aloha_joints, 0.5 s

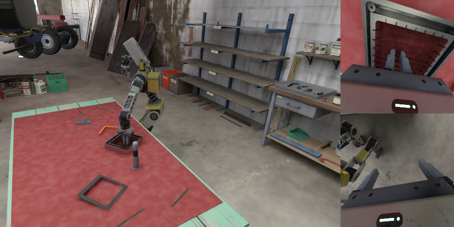R joints 135 84 -111 126 -72 107 -1, 300 -339 239, 0 0 -100, 71 -71 0, 110. L joints 39 107 -106 48 -27 59 -10, 38 768 37, 0 0 -100, 94 -35 0, 14. Torso joints 336. Base. Camera -335 2150 894, 4 -91 -40, -100 -6 3
[0.673, 1.859, -1.850, 0.834, -0.477, 1.031, -0.181, 0.13, 2.358, 1.471, -1.935, 2.203, -1.253, 1.860, -0.024, 1.00, 0.336, 0.000, 0.000, 0.000]

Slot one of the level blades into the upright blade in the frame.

[0.651, 1.889, -1.802, 0.854, -0.500, 1.048, -0.169, 0.09, 2.358, 1.471, -1.935, 2.203, -1.253, 1.860, -0.024, 1.00, 0.336, 0.000, 0.000, 0.000]
